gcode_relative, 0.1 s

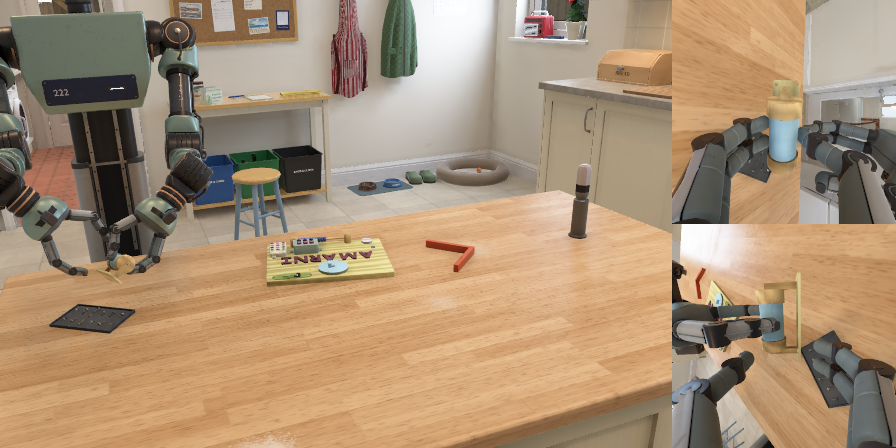R 621 -25 169, 0 64 -77, 39 -71 -59, 65, tips 0 -42 145, 12 40 146, -12 40 147. L 644 29 153, 37 -70 -60, 0 -65 76, 27, tips 0 21 144, 12 -23 146, -12 -22 146. Base. Camera 1842 92 617, -89 30 -34, 33 94 -4

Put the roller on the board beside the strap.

T1 G91 G1 X0.0 Y-1.5 Z1.4 A0.0 B0.0 C0.0 S65.8
T2 G91 G1 X-5.5 Y16.4 Z-1.3 A2.2 B-0.8 C-4.8 S12.4
